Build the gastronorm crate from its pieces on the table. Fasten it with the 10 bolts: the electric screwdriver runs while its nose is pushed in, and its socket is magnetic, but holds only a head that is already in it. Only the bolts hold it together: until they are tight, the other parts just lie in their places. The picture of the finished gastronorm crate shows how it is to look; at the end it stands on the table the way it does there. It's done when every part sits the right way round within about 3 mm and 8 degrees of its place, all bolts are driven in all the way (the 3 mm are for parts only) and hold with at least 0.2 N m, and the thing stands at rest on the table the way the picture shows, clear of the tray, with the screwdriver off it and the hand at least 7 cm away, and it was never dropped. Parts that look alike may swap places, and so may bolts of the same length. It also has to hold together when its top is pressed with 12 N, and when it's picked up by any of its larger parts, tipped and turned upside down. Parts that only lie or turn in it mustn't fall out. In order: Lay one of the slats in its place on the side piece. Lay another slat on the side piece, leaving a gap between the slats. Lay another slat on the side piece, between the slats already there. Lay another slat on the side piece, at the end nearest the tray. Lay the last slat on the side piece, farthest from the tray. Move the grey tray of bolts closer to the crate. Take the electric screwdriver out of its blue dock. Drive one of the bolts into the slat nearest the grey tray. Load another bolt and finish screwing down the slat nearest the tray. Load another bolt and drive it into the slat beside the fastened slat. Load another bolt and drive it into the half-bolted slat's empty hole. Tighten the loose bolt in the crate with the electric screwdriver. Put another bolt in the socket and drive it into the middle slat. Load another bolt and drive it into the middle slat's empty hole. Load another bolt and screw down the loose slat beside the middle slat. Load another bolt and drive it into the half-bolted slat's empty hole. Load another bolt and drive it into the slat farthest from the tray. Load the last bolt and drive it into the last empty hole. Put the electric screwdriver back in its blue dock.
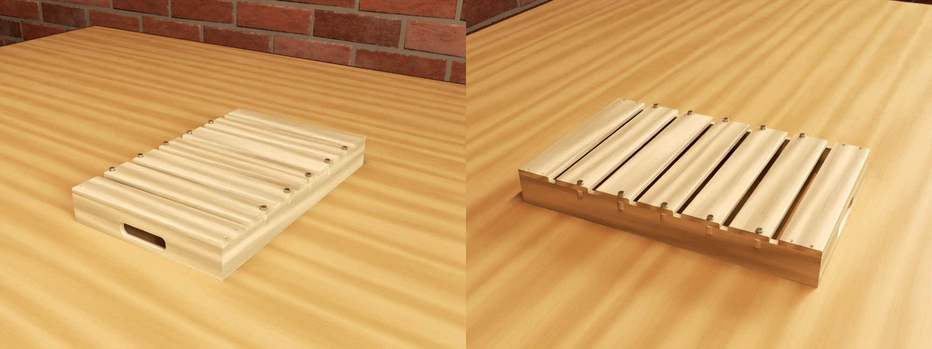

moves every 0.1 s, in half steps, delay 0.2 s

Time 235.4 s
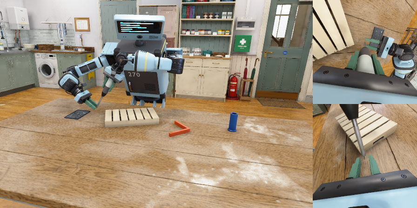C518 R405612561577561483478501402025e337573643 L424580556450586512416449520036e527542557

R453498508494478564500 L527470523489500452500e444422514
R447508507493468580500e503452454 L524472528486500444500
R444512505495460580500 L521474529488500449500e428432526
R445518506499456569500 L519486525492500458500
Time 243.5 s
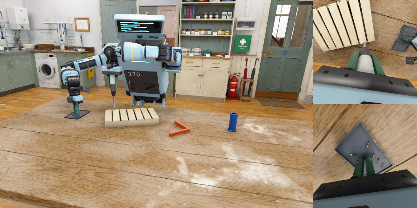C518 R372625564500600501576500435003e338563633 L433579565500600501403500523036e510525562

hold
hold
hold
hold
hold
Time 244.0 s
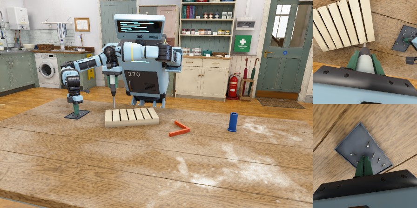C518 R372625564500600501576501435001e338563633 L433579565500600501403500523036e510525562

hold
hold
L501500503
L501502503
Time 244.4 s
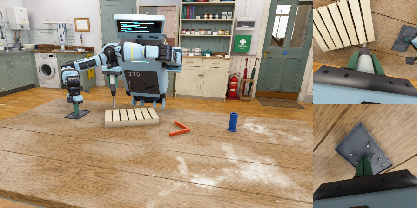C518 R372625564500600501576501435001e338563633 L433579565500600501403500523036e510525562

L500502500
hold
L500500500
hold
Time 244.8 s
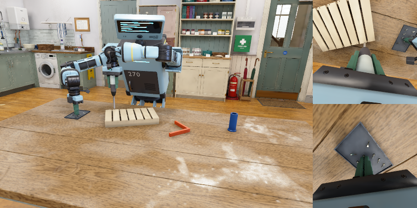C518 R372625564500600501576501435002e338563633 L433580565500600501403500523036e510526562

hold
L500500500
hold
hold
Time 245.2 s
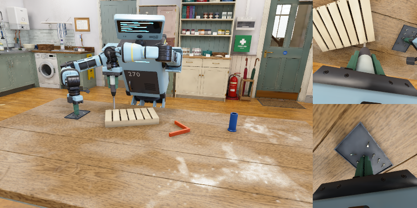C518 R372625564500600501576500435002e338563633 L433580565500600501403500523036e510526562

hold
L500500500
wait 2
L500500500
hold
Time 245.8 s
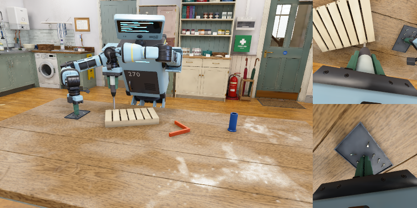C518 R372625564500600501576500435002e338563633 L433581565500600501403500523036e510526562

hold
L501502503
hold
L500498500
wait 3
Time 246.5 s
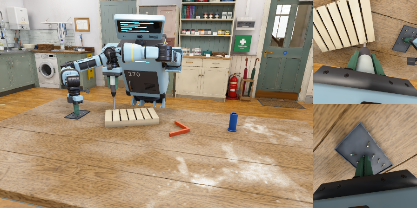C518 R372625564500600501576500435002e338563633 L433581565500600501403500523036e510526562

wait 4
L501500503
L501502503
L499502502
hold
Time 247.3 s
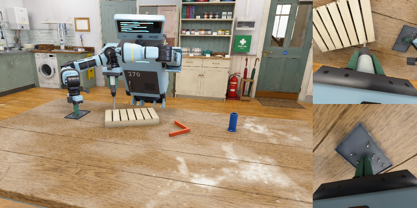C518 R372625564500600501576500435002e338563633 L433581565500600500403500523036e510526562

L497502501
hold
L500502500
L503502499
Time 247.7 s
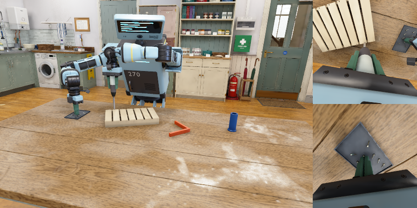C518 R372625564500600501576501435002e338563633 L433581565500600501403500523036e509526562

L504502497
L504502500
L505502503
L504502504
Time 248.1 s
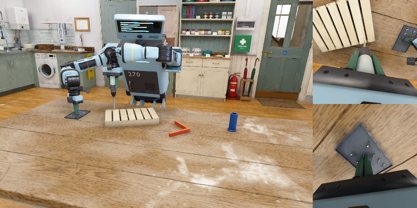C518 R372625564500600501576500435002e338563633 L433581565500600501403499523036e510526561

L502502505
L497502505
L494502504
L495502502
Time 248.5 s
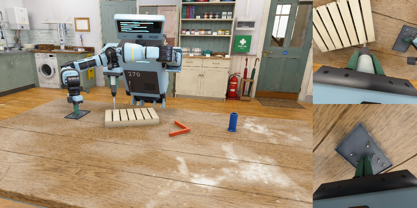C518 R372625564500600501576501435002e338563633 L433581565499600500403499523036e511526561

L496502498
L497502496
L500502496
L502502496
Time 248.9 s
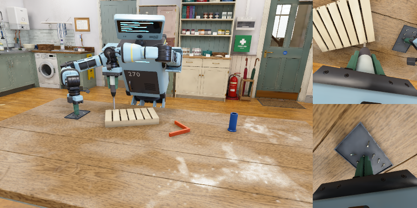C518 R372625564500600501576500435002e338563633 L433581565501600500403500523036e509526562

L505502498
L506502501
L505502503
L504502504
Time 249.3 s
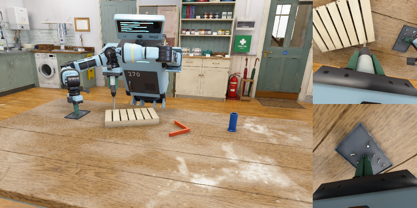C518 R372625564500600501576500435002e338563633 L433581565499600501403499523036e510527561

hold
hold
hold
hold
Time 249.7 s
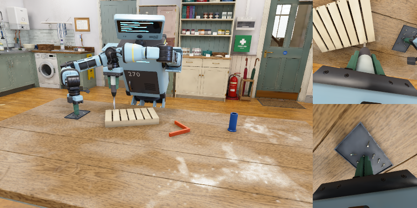C518 R372625564500600501576500435002e338563633 L434581565499600500403499523036e511527561

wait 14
R500490500 L502502501
R500470500 L497504501
R507452499500504500500
R523446498500512500500 L497506501
R538452497500524496500 L500508500
R547468495500538491500 L500510500
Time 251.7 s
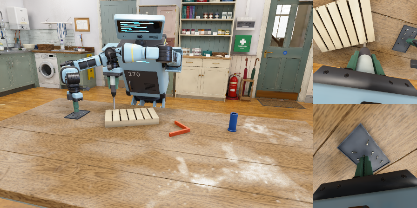C518 R372620564500600501575500434002e338561633 L433581565500600500403499523036e510527561

R556484495499548484500
R564492492498552477500 L500508500
R569496492501552467500e503512499
R572496491503550459500
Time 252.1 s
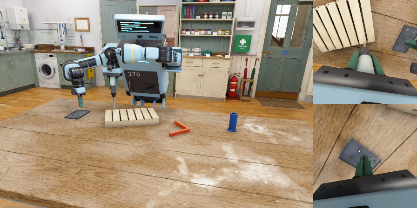C518 R382612563507600499555496417002e339560630 L433582565500600501403500523036e510527561

R574494491505550451500
R577492490507548443500
R579492491509546433500
R577492490514544424500
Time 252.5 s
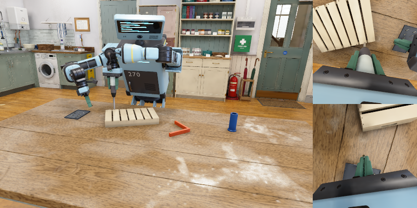C518 R398611562534594494517488402002e340564631 L433582565500600501403500523036e510527561

R573496488512534432500
R574506486507520456500e517538502
R564512488504508479500
R540514491501502494500
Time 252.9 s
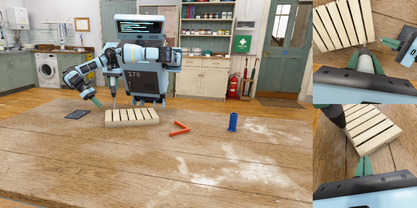C518 R415609560572568485482498402002e340574637 L433582565500600501403500523036e510527561

R518516496
R508514497
R508514497
R511514496
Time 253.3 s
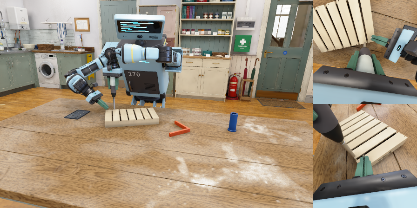C518 R425612558577561483478501402002e344578634 L433582565500600501403499523036e510527561

R510512498
hold
hold
hold
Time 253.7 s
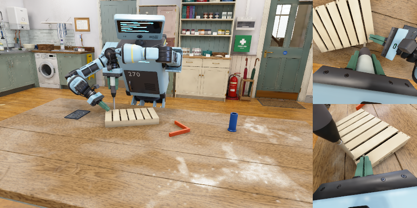C518 R427614557577561483478500402002e345580633 L433582565500600501403500523036e510527561

hold
hold
hold
hold
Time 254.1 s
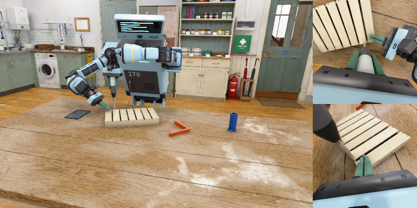C518 R427614557577561483478500402002e345580633 L433582565500600501403500523036e510527561

L499506502
hold
hold
L500506500
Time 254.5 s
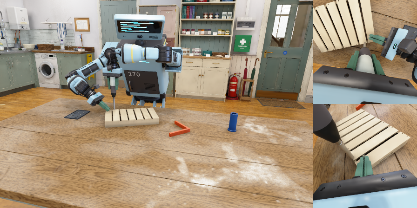C518 R427614557577561483478500402002e345580633 L433582565500600501403500523036e510527561

hold
hold
hold
hold
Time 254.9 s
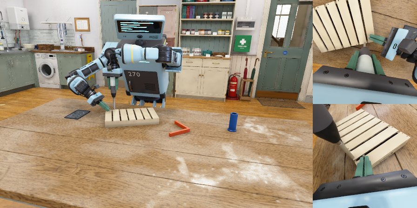C518 R427614557577561483478500402002e345580633 L433582565500600501403500523036e510527561

L499506502
hold
hold
hold
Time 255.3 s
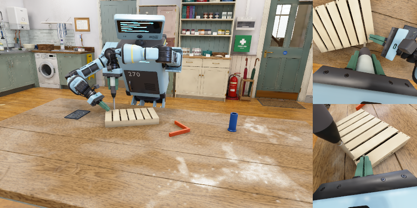C518 R427614557577561483478500402002e345580633 L433582565500600501403500523036e510527561

L502506501
hold
hold
hold
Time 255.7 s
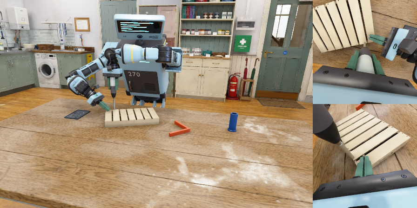C518 R427614557577561483478500402002e345580633 L433583565500600500403500523036e510528561

hold
hold
L500506500503500499500
hold
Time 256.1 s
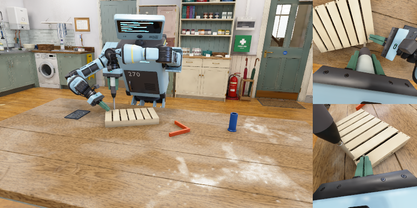C518 R427614557577561483478500402002e345580633 L433583565500600500403499523036e510528561

hold
hold
hold
hold
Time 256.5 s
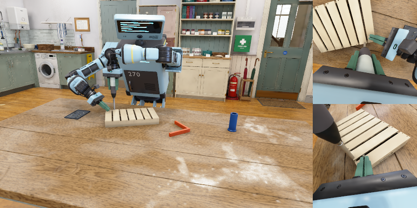C518 R427614557577561483478500402002e345580633 L433583565500600501403499523036e510528561

hold
hold
hold
hold
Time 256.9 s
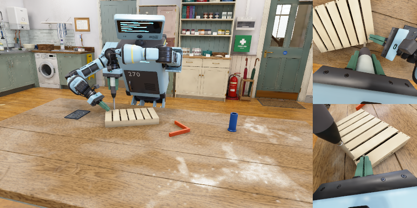C518 R427614557577561483478500402002e345580633 L433583565500600501403499523036e510528561

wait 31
L500504500
L500498500
L499492502
L501490503
L501486503
